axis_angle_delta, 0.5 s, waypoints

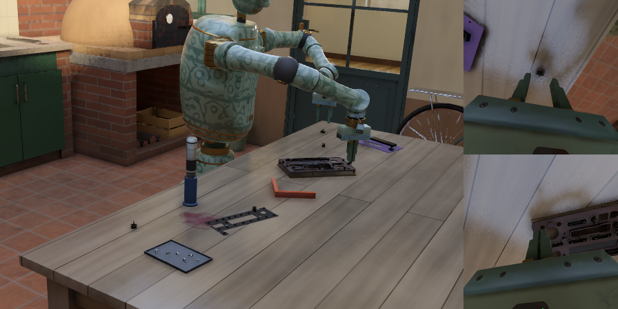R 603 -228 63, 0 0 -100, -85 -53 0, 2. L 414 300 62, 0 0 -100, -99 12 0, 40. Base. Camera 791 -2262 692, -29 91 -30, 95 31 5

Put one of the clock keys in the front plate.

right position: 0.0 -0.1 -0.4; rotation: -0.49 -0.69 0.53 0.4; gripper: 0.4
left position: -0.1 0.0 -0.1; rotation: 0.06 -0.60 -0.80 0.1
